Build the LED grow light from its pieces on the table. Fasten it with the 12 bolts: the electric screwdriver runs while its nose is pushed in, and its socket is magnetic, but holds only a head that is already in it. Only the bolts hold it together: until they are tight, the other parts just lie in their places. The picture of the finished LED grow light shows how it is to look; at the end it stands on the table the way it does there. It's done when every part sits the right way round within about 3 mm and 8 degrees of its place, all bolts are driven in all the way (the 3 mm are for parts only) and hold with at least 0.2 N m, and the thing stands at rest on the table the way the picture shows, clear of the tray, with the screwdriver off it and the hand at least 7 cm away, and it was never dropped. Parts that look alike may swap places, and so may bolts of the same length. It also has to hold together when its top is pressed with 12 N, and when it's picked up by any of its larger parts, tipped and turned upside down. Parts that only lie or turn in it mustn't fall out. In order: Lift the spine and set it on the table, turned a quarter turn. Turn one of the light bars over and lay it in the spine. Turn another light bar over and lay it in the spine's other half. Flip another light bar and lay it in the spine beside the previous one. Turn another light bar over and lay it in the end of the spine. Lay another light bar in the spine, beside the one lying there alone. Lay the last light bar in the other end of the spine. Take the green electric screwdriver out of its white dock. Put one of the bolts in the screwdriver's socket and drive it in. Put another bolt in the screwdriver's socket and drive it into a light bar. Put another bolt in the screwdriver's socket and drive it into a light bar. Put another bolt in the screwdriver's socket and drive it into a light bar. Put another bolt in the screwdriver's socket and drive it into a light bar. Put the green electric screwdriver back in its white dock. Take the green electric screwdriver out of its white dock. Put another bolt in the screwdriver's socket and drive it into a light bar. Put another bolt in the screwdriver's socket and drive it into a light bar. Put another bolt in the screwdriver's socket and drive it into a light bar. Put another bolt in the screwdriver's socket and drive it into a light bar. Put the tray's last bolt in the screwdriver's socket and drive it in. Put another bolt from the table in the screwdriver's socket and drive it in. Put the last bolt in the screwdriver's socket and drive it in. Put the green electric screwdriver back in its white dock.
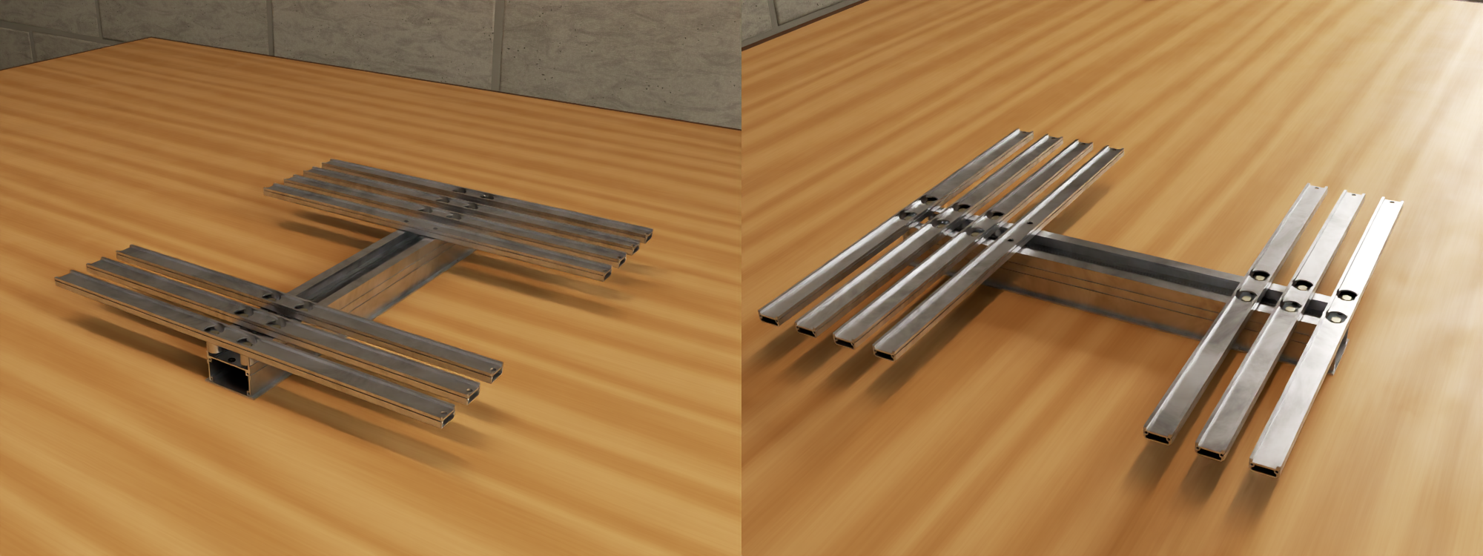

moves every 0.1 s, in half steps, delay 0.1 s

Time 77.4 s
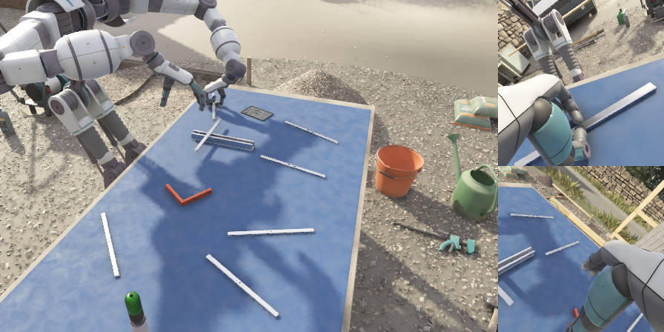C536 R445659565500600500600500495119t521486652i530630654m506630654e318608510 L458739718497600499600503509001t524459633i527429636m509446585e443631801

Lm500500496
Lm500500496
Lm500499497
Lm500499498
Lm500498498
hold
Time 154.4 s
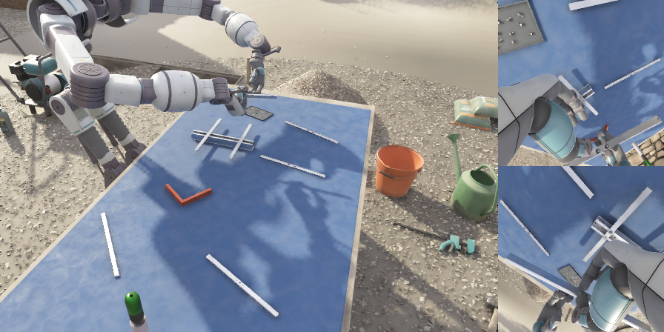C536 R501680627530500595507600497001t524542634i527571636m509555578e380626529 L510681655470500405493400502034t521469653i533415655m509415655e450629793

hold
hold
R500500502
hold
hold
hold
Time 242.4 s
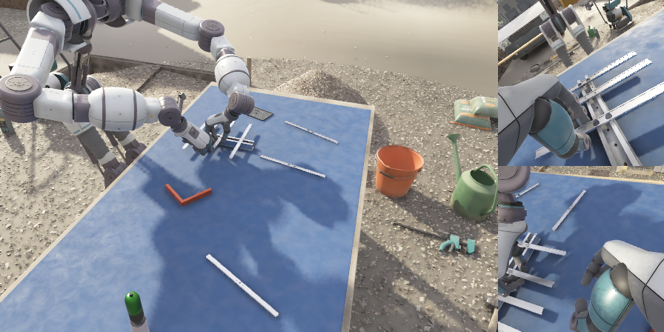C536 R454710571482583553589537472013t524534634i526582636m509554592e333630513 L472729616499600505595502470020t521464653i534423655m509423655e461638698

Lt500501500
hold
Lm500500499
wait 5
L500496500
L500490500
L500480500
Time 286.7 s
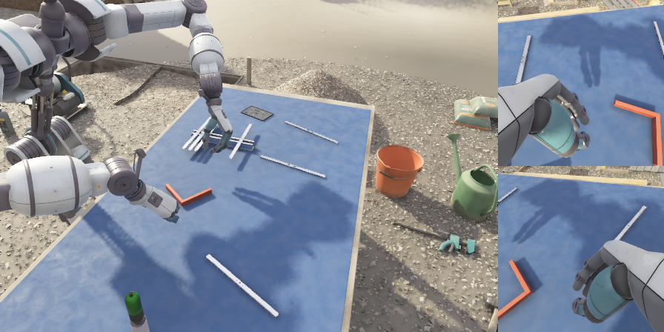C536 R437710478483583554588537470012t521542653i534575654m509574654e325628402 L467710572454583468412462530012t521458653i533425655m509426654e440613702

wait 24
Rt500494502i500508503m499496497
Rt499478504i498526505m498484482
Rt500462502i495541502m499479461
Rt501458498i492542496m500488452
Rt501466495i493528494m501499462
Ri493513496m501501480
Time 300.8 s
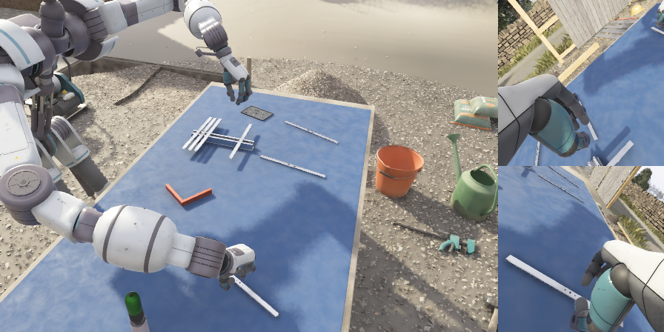C536 R500728425503600503570496571012t524535633i526581635m508554593e377648423 L493668598500600500416500554012t521458653i533425655m509426654e423599717

R501538527
R501538524
R499534517
R500528510
R500522503
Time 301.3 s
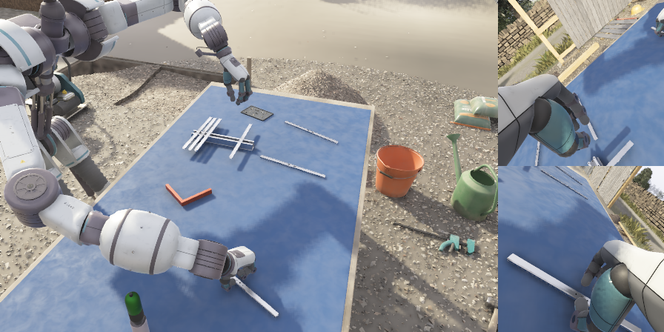C536 R500737431503600503570496571012t524535633i526581635m508554593e377652425 L493668598500600500416500554012t521458653i533425655m509426654e423599717

R502518501e507502504
R502512501
R500506500
hold
hold
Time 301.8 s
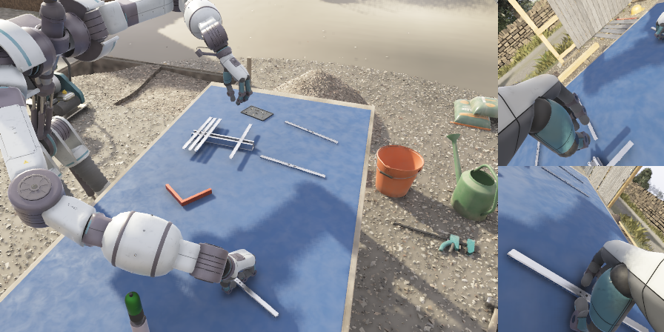C536 R500739431503600503570496571012t524535633i526581635m508554593e378653426 L493668598500600500416500554012t521458653i533425655m509426654e423600717

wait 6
R500502500
R500504500
R500504500
R500504500
hold
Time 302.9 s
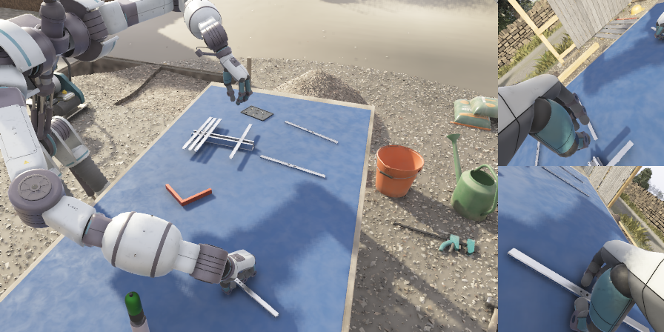C536 R500740431503600503570496571012t524536633i526581635m508554593e379653426 L493669598500600500416500554012t521458653i533425655m509426654e423600717

R500500500
hold
hold
hold
Rt501500500
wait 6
R500498500499498502500
Rt499501500i500498500
Rt499504500i500495500
hold
Rt500503500i500495500
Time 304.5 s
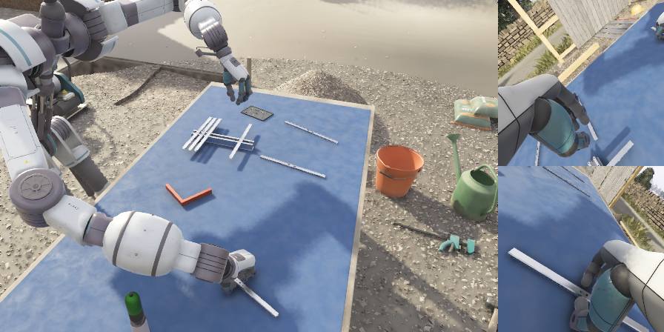C536 R500740431502600502569497572007t524539633i526577635m508554593e379653426 L493669598500600500416500554012t521458653i533425655m509426654e423600717

Ri501495500
Rt500502500i500495500
Rt500503500i500495500
Rt500504500i500500499
Rt500499500i500499500
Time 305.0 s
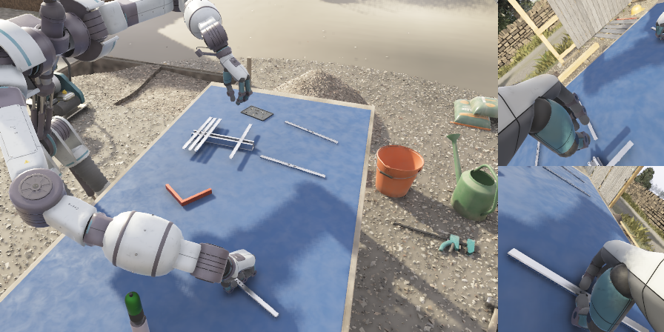C536 R500739431502600502569497572001t524541634i527572636m508554593e379653426 L493668598500600500416500554012t521458653i533425655m509426654e423600717

R500500500t501501499i501497499m500500499
Rt501502498i501496498m500500496
hold
Rt500505498i500496498m500500496
Ri500495498m500500496
Rm500500496
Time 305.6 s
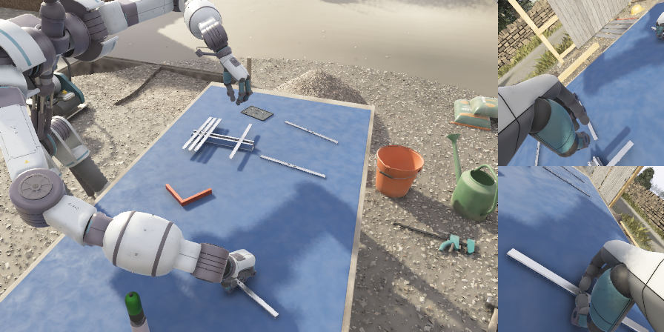C536 R500739431502600502569497572001t524541633i527571635m508554588e379653426 L493669598500600500416500554012t521458653i533425655m509426654e423600717

Ri501495498m500500496
Rm500500496
Rt501506498m500500496
Rm500500496
Rm500501497
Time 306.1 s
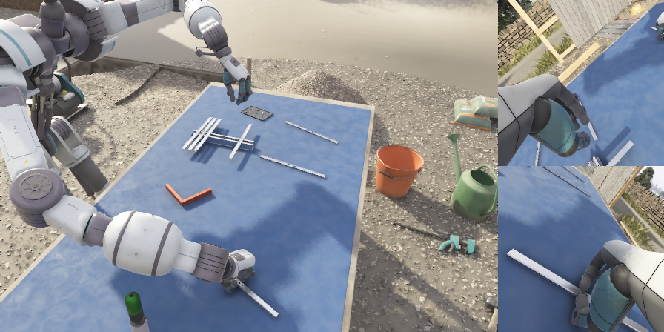C536 R500739431502600502569497572001t524541633i527571635m509555581e379653426 L493668598500600500416500554012t521458653i533425655m509426654e423600717

hold
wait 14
R500500500
R500498500
R500492500
R500486500
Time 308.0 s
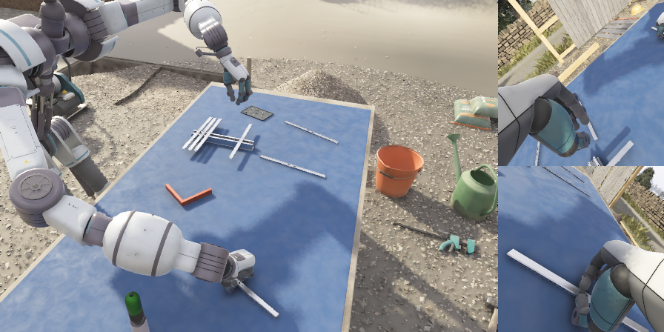C536 R500739431502600502569497572002t524541633i527571635m509556579e379653426 L493669598500600500416500554012t521458653i533425655m509426654e423600717

R501474498
R501464498
R500450500
R497442503500502500500
R489432507500508500500
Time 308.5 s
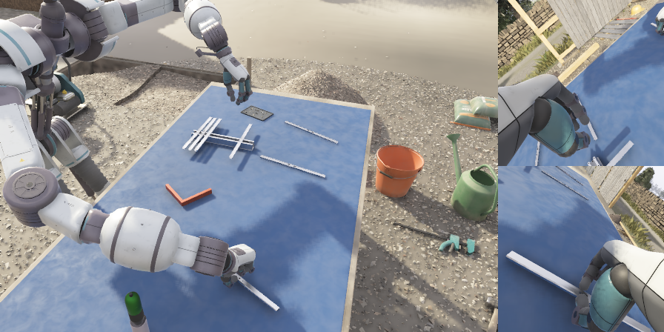C536 R500729431502600502570497572002t524541633i527571635m509556579e376649423 L493669598500600500416500554012t521458653i533425655m509426654e423600717

R481424510500512500500e456458459
R470416514500518500500
R461412520502524501500
R451412525502530501500
R446414528502532501500e422440457
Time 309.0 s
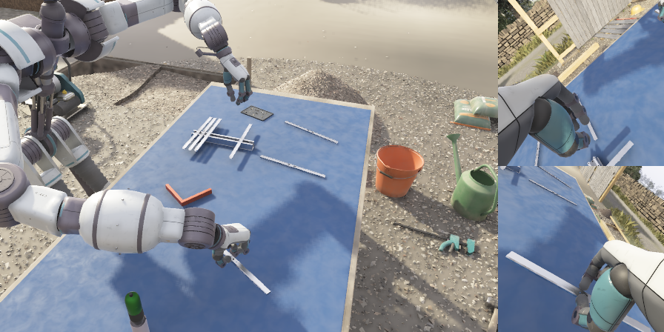C536 R492708435502600501581498558002t524541633i527571635m509556579e361637411 L493668598500600500416500555012t521458653i533425655m509426654e423600717

R445412530502534501500
R445410530502534501500
R443414531500534503500
R445410530500534503500
R445410530502534501500
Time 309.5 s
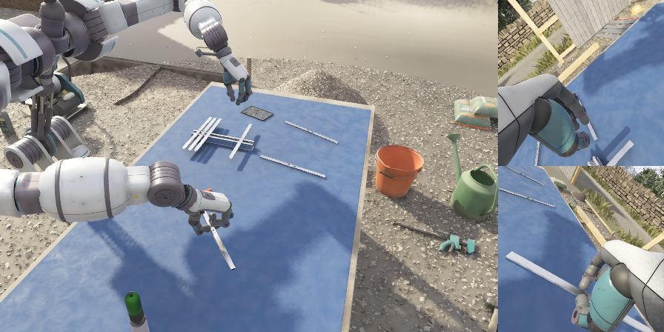C536 R478686442501600500595499531002t524541633i527571635m509556579e344624404 L493669598500600500416500555012t521458653i533425655m509426654e423600717

R445410530502534501500
R446412531500534503500e460462488
R450412529500532503500
R457426524500528503500
R465440521500522503500
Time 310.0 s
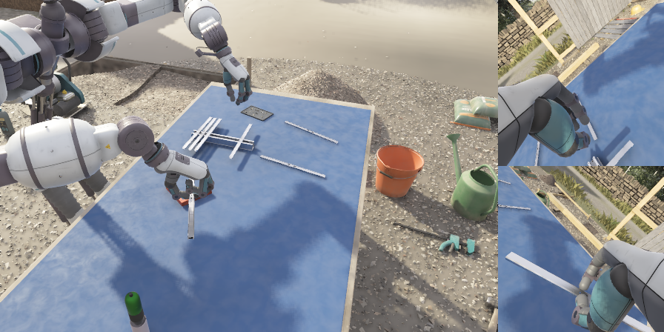C536 R465664449501600500600499503002t524541633i527571635m509556579e333615401 L493668598500600500416500555012t521458653i533425655m509426654e423600717

R476460514500516503500
R486476507500510503500
R493490502
hold
hold
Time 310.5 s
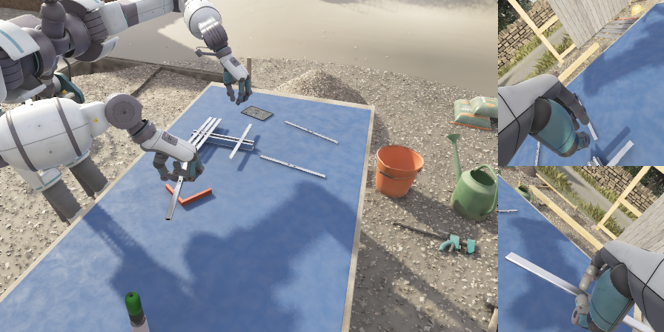C536 R461658451500600500600500495002t524541633i527571635m509556579e332614401 L493669598500600500416500554012t521458653i533425655m509426654e423600717

hold
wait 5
B499502500
B498504500
B497508500
B496512500
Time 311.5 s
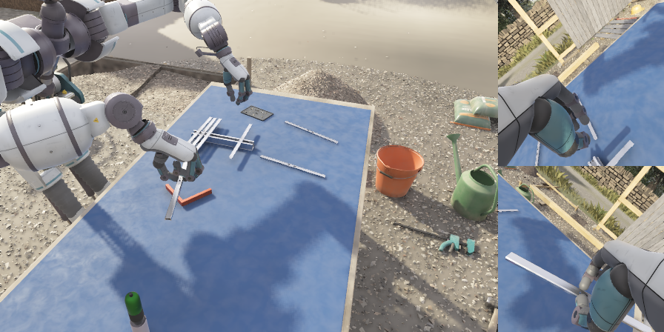C536 R461659452500600500600500495002t524541633i527571635m509556579e332614402 L493668599500600500416500554012t521458653i533425655m509426654e423600719

B495515500
B494518500
B493521500
B491524500
B490527500
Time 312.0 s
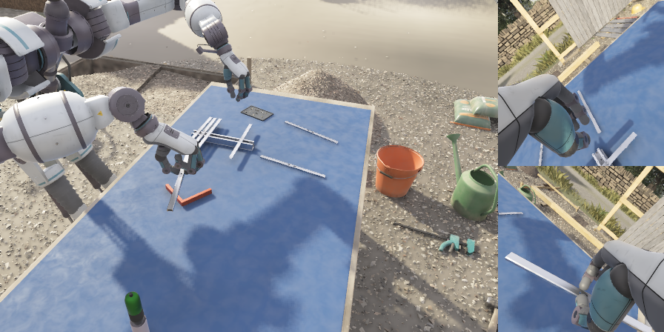C536 R461659462500600500600500495002t524541633i527571635m509556579e332614412 L493669609500600500416500554012t521458653i533425655m509426654e423600729

B489530500
B489532500
B488534500
B487536500
B486538500
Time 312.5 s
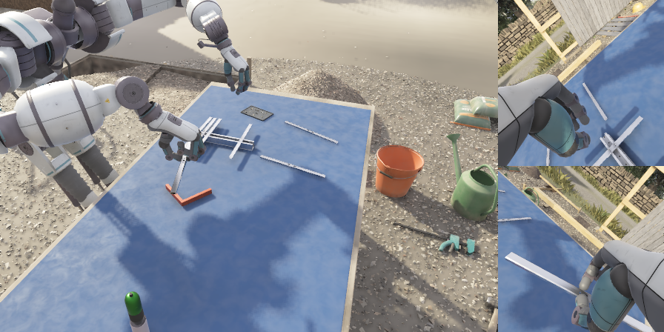C536 R460659480500600500600500495002t524541633i527571635m509556579e331614430 L493669627500600500416500554012t521458653i533425655m509426654e422600746

B486540500
B486541500
B486541499
B485542499
B485542500
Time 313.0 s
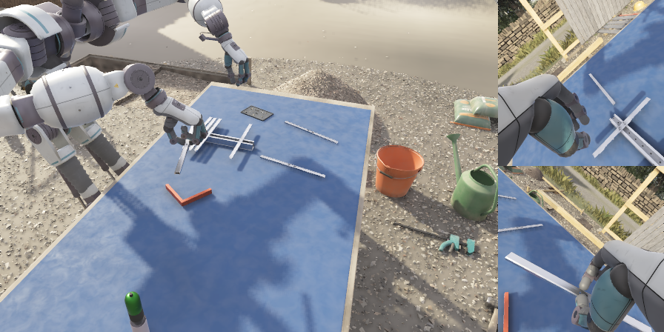C536 R459658500500600500600500495002t524541633i527571635m509556579e330614451 L492669647500600500416500555012t521458653i533425655m509426654e422600768

B485542500
B485542500
B485542500
B485541500
B486540500
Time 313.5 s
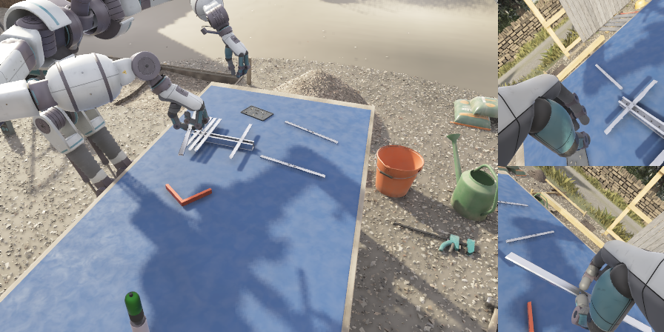C536 R459658522500600500600500495002t524541633i527571635m509556579e330614474 L491668669500600500416500555012t521458653i533425655m509426654e421600790

B486538500
B487537500
B488535500
B489533500
B489530500
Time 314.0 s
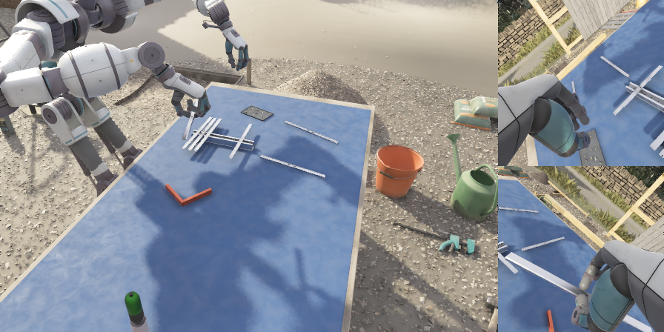C536 R458658542500600500600500495002t524541633i527571635m509556579e329614493 L491668689500600500416500555012t521458653i533425655m509426654e421600810

B490527500
B491525500
B492522500
B493519500
B494516500
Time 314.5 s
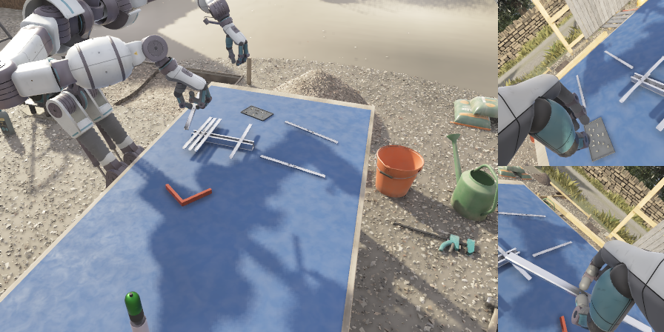C536 R457658556500600500600500495002t524541633i527571635m509556579e329614506 L490668703500600500416500555012t521458653i533425655m509426654e420600823

B496513500
B497509500
B498505500
hold
hold
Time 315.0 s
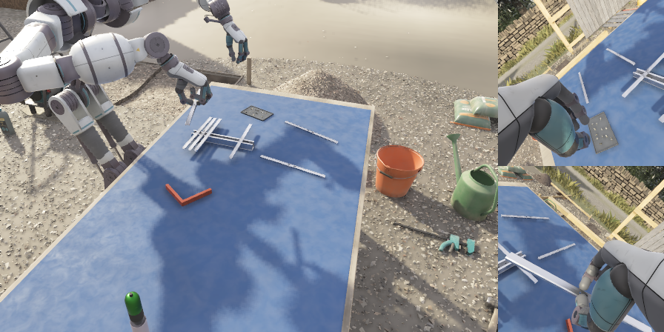C536 R457658561500600500600500495002t524541633i527571635m509556579e328614511 L490669708500600500416500555012t521458653i533425655m509426654e420600827

hold
hold
hold
hold
hold
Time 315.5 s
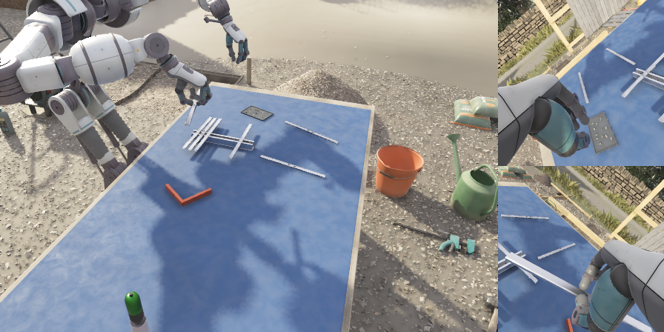C536 R457658561500600500600500495002t524541633i527571635m509556579e328614511 L490669708500600500416500555012t521458653i533425655m509426654e420600827

hold
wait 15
Rt501506497
hold
hold
hold
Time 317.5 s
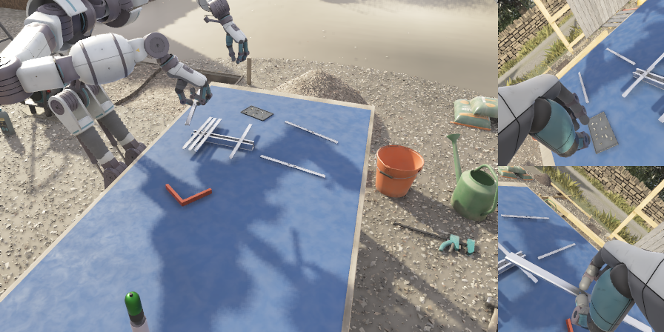C536 R457658561500600500600500495002t524541633i527571636m509556579e328614511 L490668708500600500416500555012t521458653i533425655m509426654e420600827

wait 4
R502500501502502501500 L501500498499498502500t500504500i500497500m500497500
R505502507505504504500 L502502494498496506500t500507500i500493500m500493500
R513506516511510506500 L507504488496490512500t500510500i500491500m500490500
R521510525517516511500 L513506477492484519500i500493500
R532514534525524517500 L521508468490476528500i500496500
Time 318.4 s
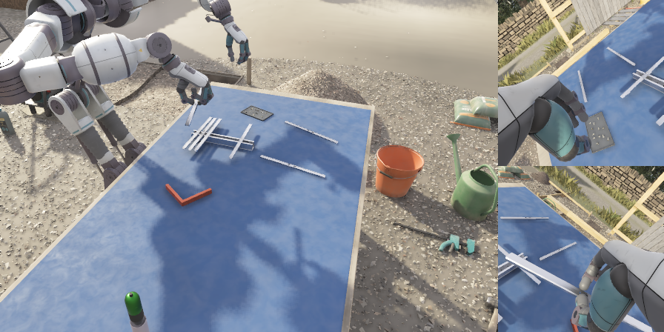C536 R460660565494599509599507487002t524541633i527571636m509556579e333615511 L491669704490599495412494548032t521468653i533416655m509415654e423599825

R542518547534530522500 L524510461485470537500
R548522555539536524500 L527514455483464543500
R548524558543538527500e576516521 L529514452480462546500
R547524559543540527500 L529514452482460547500
R547524559543540527500 L528516453482460547500
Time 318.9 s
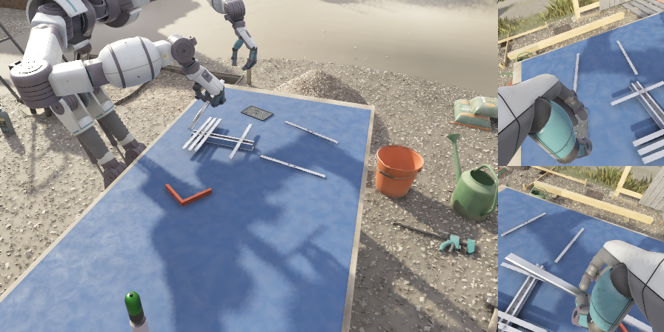C536 R471665581482586547586537465002t524541633i527571636m509556579e351619516 L497672692458587473410463521033t521469653i533415655m509415654e436598813

R546526561543540527500 L524518452480460546500e540508458
R544526559541538526500e553530523 L524516452480460546500
R543528561541538526500 L524516452480460546500
R544522559541540526500 L524514452480460546500
R540534561544540528500 L520524454482460547500
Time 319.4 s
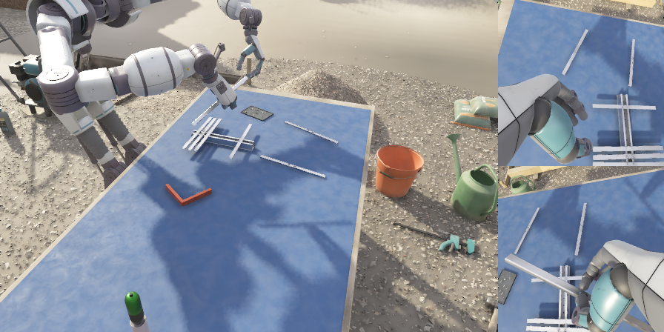C536 R481670596485562577562567459001t524541633i527571636m509556579e365627522 L501675679443561445426433503033t521469653i533415655m509415654e445601802

R542528563543540527500e532540524 L522520451480460546500
R542524563543540527500 L522518451480460546500
R539526563543540527500i501495498 L519520451480460546500
R538530564543540527500 L516520451482460547500
R539528566544540525500e518546522 L516520451480460546500
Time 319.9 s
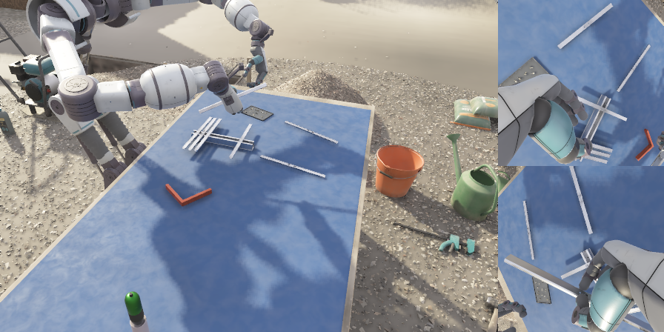C536 R493675613504527596530592473001t524541633i527571636m509556579e373639529 L506678666448527419460409496034t521469653i533415655m509415654e450611795

R537526562539538524500 L515518453483462543500
R533524555535534521500 L511518458484468539500
R526516544527526517500 L511510465488472531500
R516512531521520512500 L506510477489480522500e503516490
R509508518512512507500 L504506485493488515500
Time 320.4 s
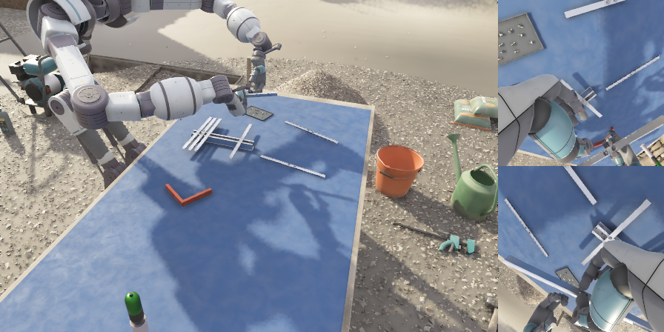C536 R502679626529501596508600496001t524542633i527571636m509556579e376648534 L511681655468501405492400502034t521469653i533415655m509415654e452619791

R504502508506506502500 L502502494496494507500
hold
hold
R500500500
Rt502505498
hold
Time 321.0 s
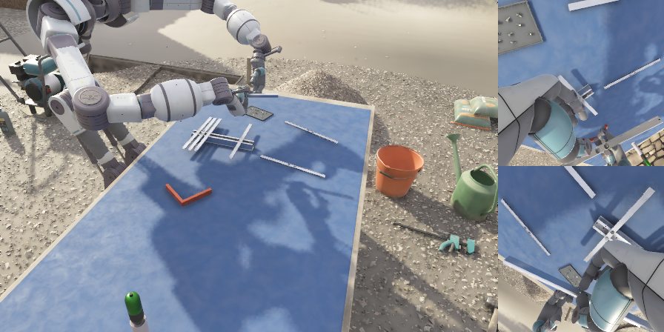C536 R502680627530500595507600498001t524542633i527571636m509556579e376649534 L511681654470500405494400502034t521469653i533415655m509415654e453619790

hold
hold
hold
hold
Rt501505498
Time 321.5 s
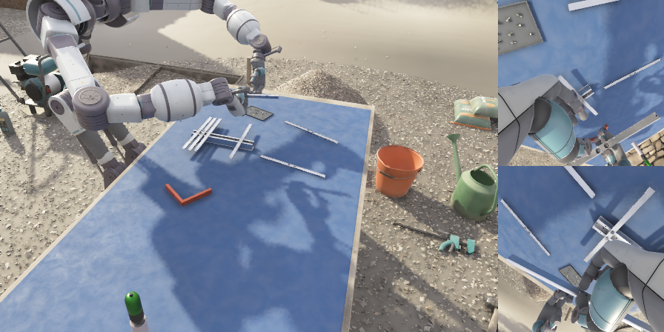C536 R502680627530500595507600498001t525541633i527571636m509556579e376649534 L511681654470500405494400502034t521469653i533415655m509415654e453619790

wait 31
Ri501494497
hold
hold
hold
hold
hold
hold
hold
hold
hold
hold
hold
hold
hold
hold
hold
hold
hold
hold
hold
hold
hold
hold
hold
Rt500505498 L495500496
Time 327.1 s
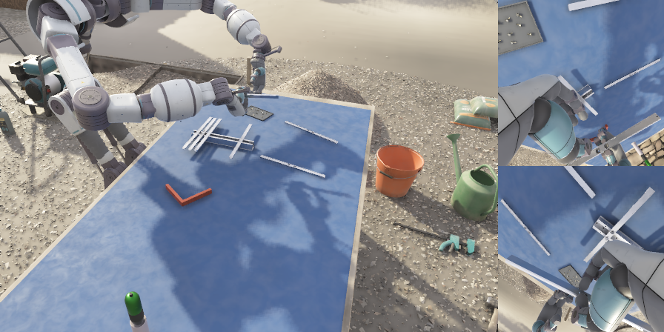C536 R502680627530500595507600498001t525541633i528571636m509556579e376649534 L511681654470500405494400502034t521469653i533415655m509415654e453619790

L488498490500498500500
L472498477501494498500
Rt501505498 L460498467501492498500
L444498454501490498500
L438498449501490498500
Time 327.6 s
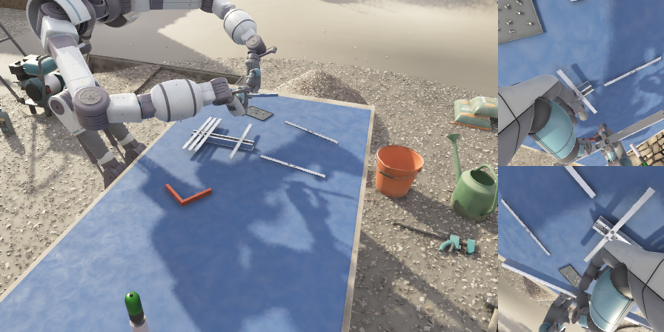C536 R502680627530500595507600498001t524541633i528570636m509556579e376649534 L502681647475501403493400501034t521469653i533415655m509415654e452618791

L438498447501490498500e508470491
L447498451502490501500t500499500i500501500m500501500
L460496457
L473500467502496501500
L484500472501498498500
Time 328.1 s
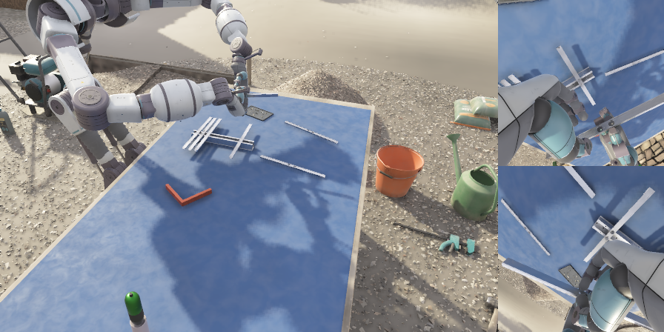C536 R502680627530500595507600498001t524541633i528570636m509556579e376649534 L491680636481502402493400500032t521468653i533416655m509416654e455612787

L492500475
L496500479
L497500482
L497500485
L498500490
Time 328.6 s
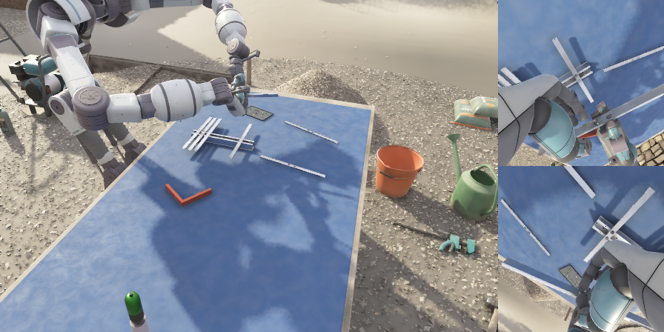C536 R502680627530500595507600498001t524541633i528570636m509556579e376649534 L490680631481502402492400499032t521468653i533416655m509416654e457611783

hold
Rt502505498
hold
hold
hold
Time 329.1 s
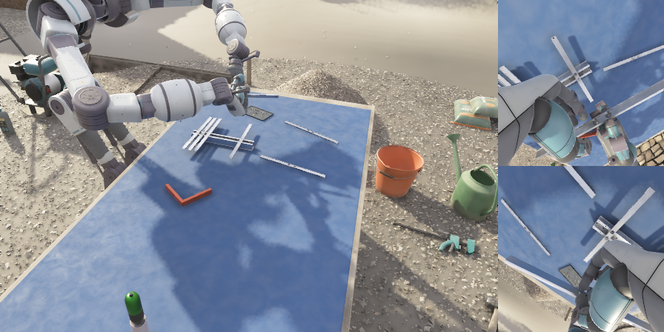C536 R502680627530500595507600498002t525541634i528570636m509556579e376649534 L490681631482502402492400499032t521468653i533416655m509416654e457611783

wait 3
Lt500498500i500503500m500502500
Lt500496500i500505500m500505500
Lt500496500i500505500
Lt500496500i500506500m500505500
Lt500496500i500506500m500505500
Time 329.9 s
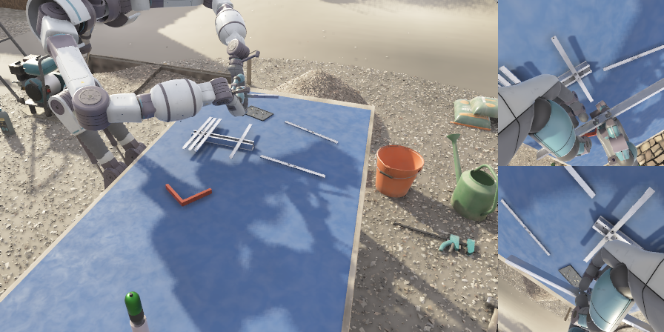C536 R502680627530500595507600498002t525541634i528570636m509556579e376649534 L490681631482502402492400499022t521464653i533422655m509421654e457611783

Li500506500m500505500
Lt500496500i500506500m500505500
Lt500496500i500506500m500505500
Lt500501500i500501499m500505500
Lt500499500i500503499m500501500
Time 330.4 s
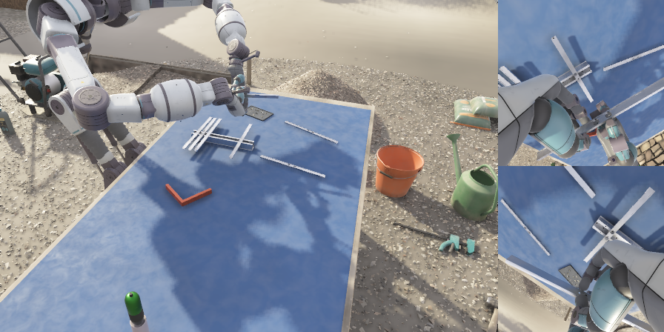C536 R502680627530500595507600498002t525541634i528570636m509556579e376649534 L490681631482502402492400499012t521461654i534428656m509428655e457611783

Lt500493498i499505498m500501498
Lt501486496i499507498m500503498
Lt501484495i498509497m500505497
hold
Lt501486496
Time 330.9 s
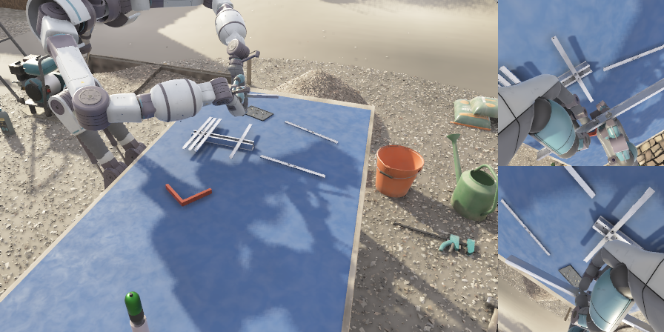C536 R502680627530500595507600498002t525541634i528570636m509556579e376649534 L490681631482502402492400499010t521459653i534429655m509429654e457611783

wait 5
Lt502486496
hold
Rt500504498i500496498
Rt500502499i500499499
Rt500499500i500501500
hold
Rt500498500i500501500
Ri500502500
Rt500497500i500503500
